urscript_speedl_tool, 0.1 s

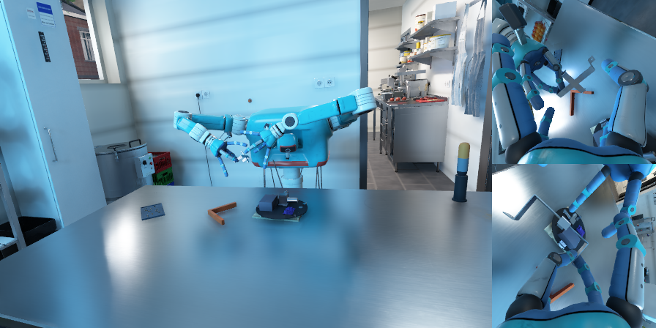R -69 282 1209, 74 56 -36, -31 -19 -93, 0, tips 0 -3 123, 75 0 122, 0 6 123, -83 0 119. L 1 258 1240, -81 56 16, 33 22 92, 103, tips 0 59 123, 96 0 108, 0 -58 123, -92 0 112. Base. Camera 483, -2 24 97, 100 9 0

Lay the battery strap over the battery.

speedl(in_tool([0.000, 0.000, 0.000, 0.00, 0.00, 0.00]), a=5) # right
rq_move(255) # right
set_thumb([0.000, 0.000, 0.000]) # right
set_index([0.000, 0.000, 0.000]) # right
set_middle([0.000, 0.000, 0.000]) # right
set_ring([0.000, 0.000, 0.000]) # right
speedl(in_tool([-0.003, -0.006, 0.032, 0.05, 0.04, 0.06]), a=5) # left
rq_move(46) # left
set_thumb([0.000, 0.000, 0.000]) # left
set_index([0.000, 0.000, 0.000]) # left
set_middle([0.000, 0.000, 0.000]) # left
set_ring([0.000, 0.000, 0.000]) # left
set_base([0.000, 0.000, 0.00])
